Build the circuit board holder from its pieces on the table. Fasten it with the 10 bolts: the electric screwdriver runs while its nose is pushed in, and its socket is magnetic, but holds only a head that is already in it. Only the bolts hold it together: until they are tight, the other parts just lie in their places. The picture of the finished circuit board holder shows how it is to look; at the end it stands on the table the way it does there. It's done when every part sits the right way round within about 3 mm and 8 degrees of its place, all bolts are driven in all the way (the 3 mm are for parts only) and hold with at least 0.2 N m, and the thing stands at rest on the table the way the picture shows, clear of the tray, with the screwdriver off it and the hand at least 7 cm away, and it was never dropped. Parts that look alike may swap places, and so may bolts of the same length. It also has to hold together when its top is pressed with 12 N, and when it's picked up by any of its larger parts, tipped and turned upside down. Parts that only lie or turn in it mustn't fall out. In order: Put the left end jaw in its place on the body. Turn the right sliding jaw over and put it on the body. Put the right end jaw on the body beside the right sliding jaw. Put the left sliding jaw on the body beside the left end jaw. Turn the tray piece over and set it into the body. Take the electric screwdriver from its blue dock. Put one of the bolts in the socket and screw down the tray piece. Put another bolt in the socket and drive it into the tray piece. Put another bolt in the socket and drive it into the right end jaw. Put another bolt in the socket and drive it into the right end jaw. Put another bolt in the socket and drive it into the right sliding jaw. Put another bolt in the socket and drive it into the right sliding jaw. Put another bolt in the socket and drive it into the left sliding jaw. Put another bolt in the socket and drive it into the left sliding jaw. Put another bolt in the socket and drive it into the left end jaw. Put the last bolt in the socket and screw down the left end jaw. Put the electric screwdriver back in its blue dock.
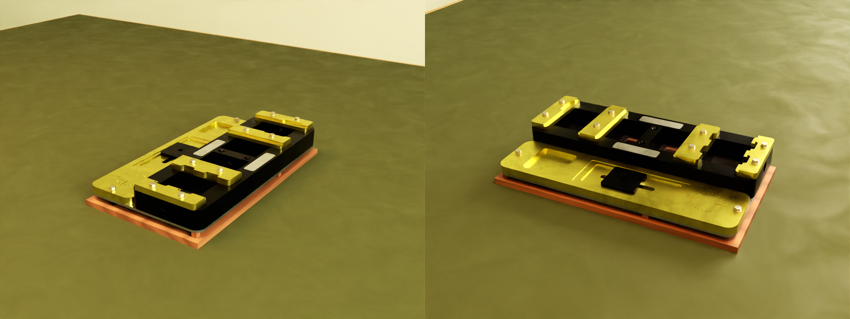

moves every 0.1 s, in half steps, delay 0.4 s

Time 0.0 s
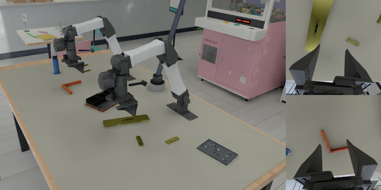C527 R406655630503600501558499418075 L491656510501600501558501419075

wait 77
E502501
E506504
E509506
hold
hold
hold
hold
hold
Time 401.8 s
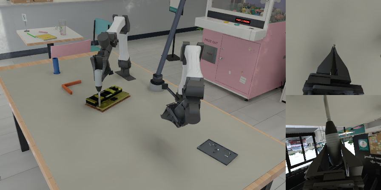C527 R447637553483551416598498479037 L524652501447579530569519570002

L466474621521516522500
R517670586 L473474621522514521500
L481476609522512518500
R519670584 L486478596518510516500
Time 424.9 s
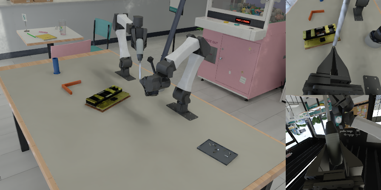C527 R499602584509503400600498509037 L501638565439547564578521559002

R497468500 L496474499
R500466500488500496500 L496472502507500510500
hold
hold
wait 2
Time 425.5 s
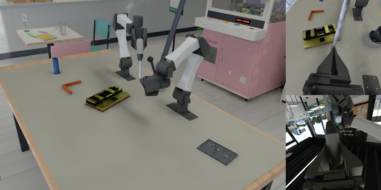C527 R499602585509503400600498509037 L501637565440547565578520559002

hold
hold
hold
hold
hold
hold
hold
hold
hold
hold
hold
R498466499
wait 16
R500480500492500497500 L497464505511500513500
R499514502504500501500 L498448513516504516500
R498548503515500506500 L498428520522504521500
R501582506527498510500 L498410523529506528500
R498600506534498512500 L498400523530506534500
R501602506535498513500 L496400519
R499584504527500510500 L494410515525504530500
R496544502515500506500 L493430510518502523500
R494502501502500501500 L494452505511500515500
R494460501487500494500 L496474502504500508500
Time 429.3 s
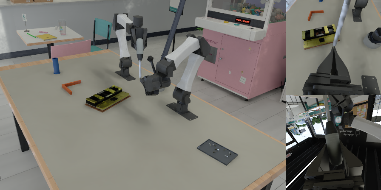C527 R499602585510503401599498510037 L502636566441546566579518558001

R493436503479500492500 L497484500499500504500
R493434503 L499484502
hold
R493434503479502492500 L498484503
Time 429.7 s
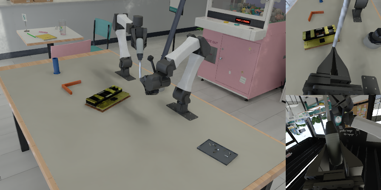C527 R499601585510502400599497510037 L501636566440547565578519559002

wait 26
R495432504
R495424504475500490500 L499490502500500503500
R494416505473500490500 L500494500500500500511
R495414507471500489500
hold
hold
hold
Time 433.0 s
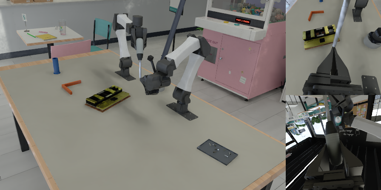C527 R499601585510502401599497510037 L501636565440547564578520559002

hold
hold
hold
hold
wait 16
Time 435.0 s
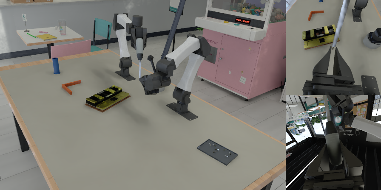C527 R499601585510502401599497510037 L501636565440547564578519559013

hold
hold
hold
hold
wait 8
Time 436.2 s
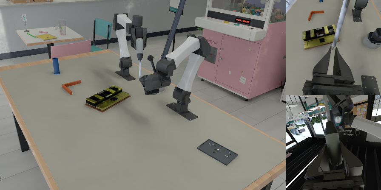C527 R499601585510502401599497510037 L501636565440547564578519559013

L502496497
L509494484498498499500
L514496466
L522500442497496498500
R490414507473500490500 L526508425495492497500
R477416511476502493500 L528516412495484489500
R458422514482504497500 L524522404496478482500
R436440521493508500500 L517526400496474475500
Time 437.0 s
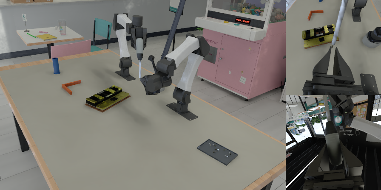C527 R499601585510502401599497510037 L503636562439548564578519560013

R420458529500510503500 L513528402495470472500
R415472537506512502500 L516528408497470473500
R418478543510512500500 L521530415497468473500
R426480548511512498500 L525530413500468473500
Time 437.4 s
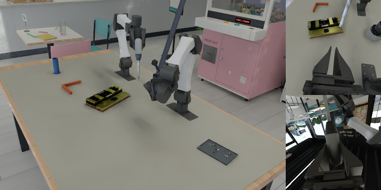C527 R494603586509507401600499509037 L507640545437555555572514568013

R436480548510510497500 L531530412500466473500
R453474542501508496500 L537530413499468474500
R466470527495506497500 L542532417499466474500
R477472511488504499500 L546532418499466474500
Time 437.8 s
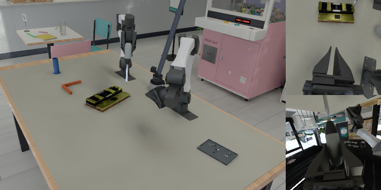C527 R479613594501531405600502501037 L511645529438566542558504581013

R484480498486502500500 L552532417500466476500
R488478489480502501500 L557530420500466476500
R491474481477502501500 L562528424500464476500
L564526427500464476500
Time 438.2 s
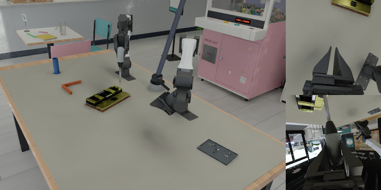C527 R470621604497547412600499496037 L517650514442576529540496592013

R496452478 L565524429502464477500
L569524431502464477500
L573524432501464478500
L580524436501462478500
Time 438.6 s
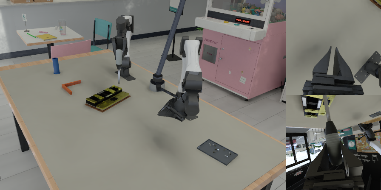C527 R469626606495550413600499494037 L528656501449584518518491598013

L585524443501462478500
L589524448502462477500
L589524450502464480500
L591522452502462480500
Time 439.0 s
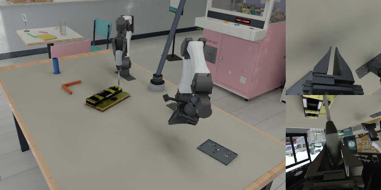C527 R468626606495550413600499494037 L540660490458590508495488599013

L594522454502462480500
L598518462502462480500
L604518468502462480500
L606516472502462480500
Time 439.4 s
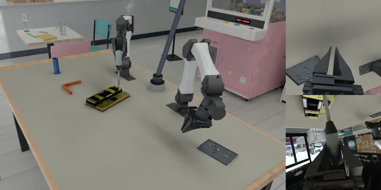C527 R468626606495550413600499494037 L555664481469595501470489595013

L605518474502462480500
L604516478503462482500
L598514483502464484500
L585512487500468486500
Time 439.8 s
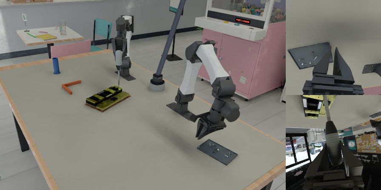C527 R468626606495550413600499494037 L573667475481598497448493585013

L569510490502474487500
L557510492501480488500
L547508492501484491500
L532504493
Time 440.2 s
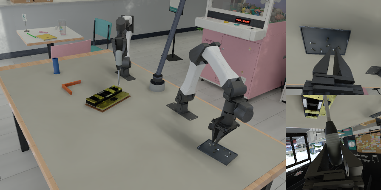C527 R468626606495550413600499494037 L590670472493600496429498571013

L520502492500494497500
hold
hold
hold
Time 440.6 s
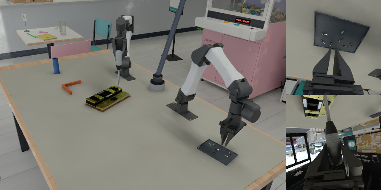C527 R468626606495550413600499494037 L599671472499600497422501562013

hold
hold
hold
hold
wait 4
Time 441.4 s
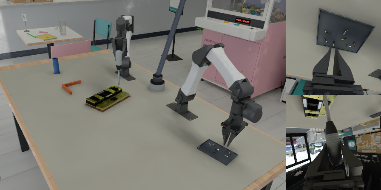C527 R468626606495550413600499494037 L600671471499600496421502562013

hold
hold
hold
hold
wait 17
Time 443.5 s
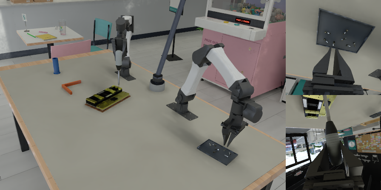C527 R468626606495550413600499494037 L600671471499600496421502562013

hold
hold
hold
hold
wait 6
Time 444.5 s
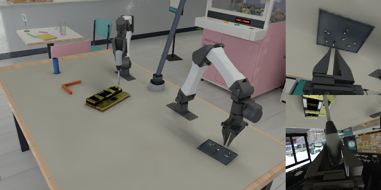C527 R468626606495550413600499494037 L600671471499600496421502562013

hold
hold
hold
hold
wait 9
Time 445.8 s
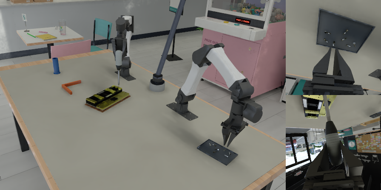C527 R468626606495550413600499494037 L600671471499600496421502562013

hold
hold
hold
hold
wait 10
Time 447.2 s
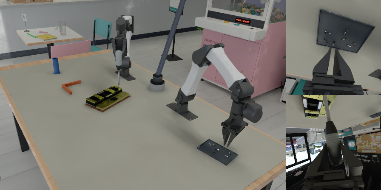C527 R468626606495550413600499494037 L600671471499600496421502561013

hold
hold
hold
hold
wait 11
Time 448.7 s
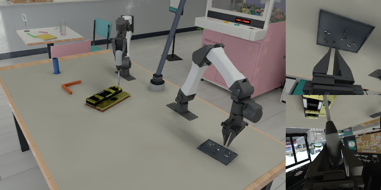C527 R468626606495550413600499494037 L600671471499600496421502561013

hold
hold
hold
hold
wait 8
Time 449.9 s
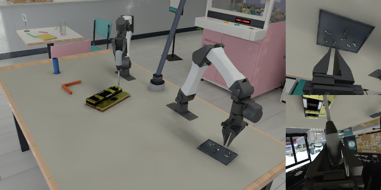C527 R468626606495550413600499494037 L600671471499600496421502561013

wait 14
R499446477 L504504498498498496500
R502446472476498503500 L498508499491498489500
R505448472476496503500 L496514502486500482500
R504450471 L495516504488500486500
R505450469477496501500 L498518499
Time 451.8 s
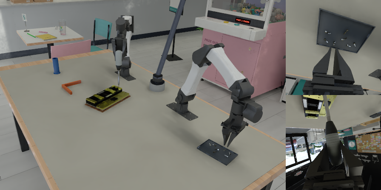C527 R469626606495550413600499494037 L600671471500600496421502562013

R504454471 L501522498498498496500
R504456471479498502500 L498526503503498500500
R502454472479498502500 L496524509506500502500
R502454472 L494524513508500503500
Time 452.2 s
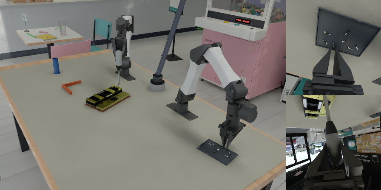C527 R469626605496550413600499495037 L600675471507599490422512561013

R502454472479498502500 L494522513
R502452472 L491522513508500503497
R502452472 L484520518511500508500
L482516522512500511500
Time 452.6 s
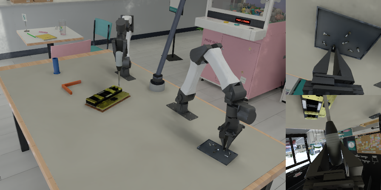C527 R469627605497551414600499495037 L600677471507599490422512561013

R501452474479500502500 L479512522510502507500
R501454474 L478510521
R501454471 L484514523512502511500
L485516521517502517503
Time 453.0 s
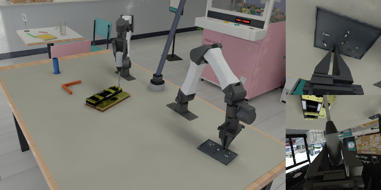C527 R470628605497551414600499496037 L599677472506599491421510561009

R501452471 L492516511517502517503
R501450471 L495514507516500516497
hold
L499512504
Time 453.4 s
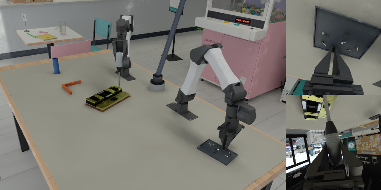C527 R470628604497552415600499495037 L599677472504600492421508561012

R500448473477498501500
hold
R501448471
L499512504503500502497
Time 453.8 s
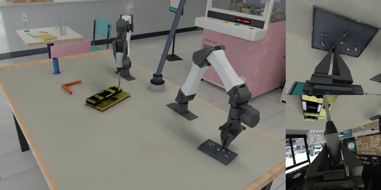C527 R470628604497552415600499495037 L599677472498600497421500561008

R500446473
L497512508505502503497
hold
hold
L495512507505500503506
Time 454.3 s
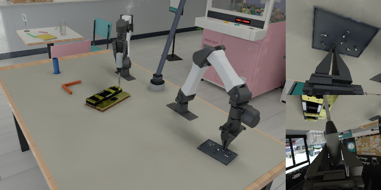C527 R470629604497553415600499496037 L599677472499600497421501561002

hold
hold
hold
L497512508
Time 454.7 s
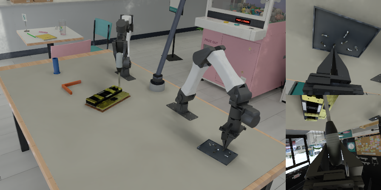C527 R470629604497553415600499496037 L599677472499600497421501561001

hold
hold
hold
hold
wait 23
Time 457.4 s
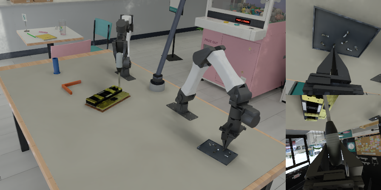C527 R470629604497553415600499496037 L599677472499600497421501561002

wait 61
L495510507
R501448471 L494486501502500501500
R499452470477500501500 L489460495499502502500
R496474488481504499500 L474440491496508502500
R493500510488506496500 L456430493492516504500
R496528527501506496500 L431440500493526510500
R499562536520504497500 L414458510496534517500
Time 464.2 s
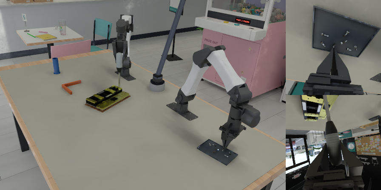C527 R470629604497553415600499496037 L598676472498600498421499562002

R501592550537502497500 L407476517497538518500
R503616566551502494500 L405484523496538519500
R503618571553502494500 L403490529498538520500
R503616571 L405492531498538520500
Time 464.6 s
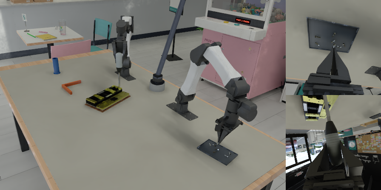C527 R469630606495550414600499494037 L587668473491600498431495572002

L406488532499540519500
R505612572 L409484536498540520500
R505612572 L409482541498540520500
L410482547499538522500
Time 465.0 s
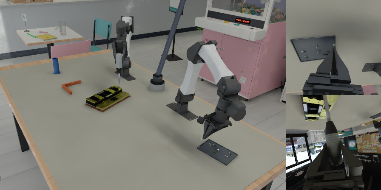C527 R469632606495551414600499493037 L570666477479598500451490586002

R505612572 L413482551498538523500
L419482553498538523500
L425480554497536522500
R503612571 L425474557497536522500
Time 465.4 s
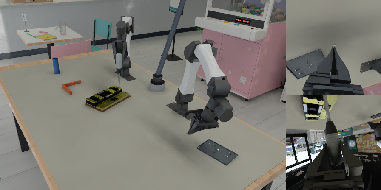C527 R469632606495551414600499493037 L554664483467594506475486596002

L429472562498536523500
L431474569500538524500
R505612572 L435478574499536526500
L438478576499536526500
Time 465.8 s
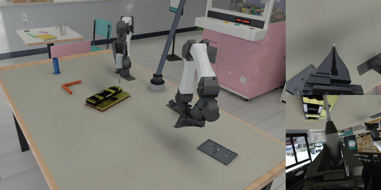C527 R469632606495551414600499493037 L540661492457589513500486599002

L443474577499536526500
R503612571 L447470575499536526500
L452470579499534526500
R503614571 L456472579498534528500
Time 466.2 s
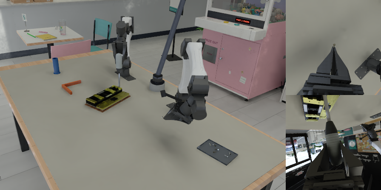C527 R469632606495551414600498493037 L528657504448582523525488596002

L460474580499532529500
L466472579500532527500
L472470581502532528500
L474470582501532530500
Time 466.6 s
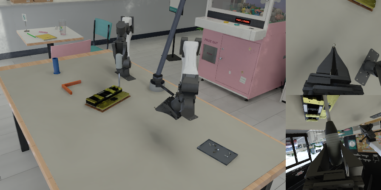C527 R469633606495551414600498493037 L519653517442574535547495588002

L477470581501532530500
R505612570 L480468579501530530500
L487470570503524527500
R505614570 L490474562503520524500
